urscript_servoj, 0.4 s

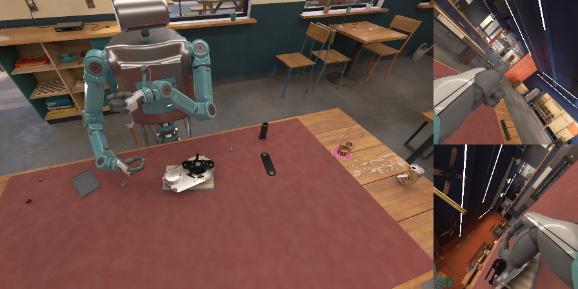R joints 7 26 -18 85 141 -48 -23, 439 -115 144, -8 98 18, 100 7 4, 0, tips 18 41 106, 19 53 107, 6 45 63. L joints 48 -2 -47 116 20 -48 108, 430 -182 456, -9 -99 6, -100 9 0, 0, tips 65 -95 79, 22 -35 69, 5 -33 66. Torso joints 313. Base. Camera 1103 17 850, -67 21 -71, 29 96 1
servoj([0.1137, 0.4503, -0.3133, 1.4846, 2.4550, -0.8316, -0.3959]) # right
rq_move(255) # right
set_thumb([0.018, 0.041, 0.106]) # right
set_index([0.019, 0.053, 0.107]) # right
set_middle([0.006, 0.045, 0.063]) # right
servoj([0.8327, -0.0302, -0.8286, 2.0253, 0.3413, -0.8416, 1.8889]) # left
rq_move(255) # left
set_thumb([0.065, -0.095, 0.079]) # left
set_index([0.022, -0.035, 0.069]) # left
set_middle([0.005, -0.033, 0.066]) # left
set_torso([0.313])
set_base([0.000, 0.000, 0.0000])

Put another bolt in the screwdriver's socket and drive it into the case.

servoj([0.1010, 0.4447, -0.3054, 1.4971, 2.4537, -0.8148, -0.4017]) # right
set_thumb([0.018, 0.045, 0.105]) # right
set_index([0.020, 0.049, 0.104]) # right
servoj([0.8294, -0.0343, -0.8294, 2.0306, 0.3294, -0.8620, 1.8935]) # left
set_thumb([0.064, -0.096, 0.079]) # left
set_index([0.022, -0.038, 0.064]) # left
set_middle([0.006, -0.037, 0.059]) # left
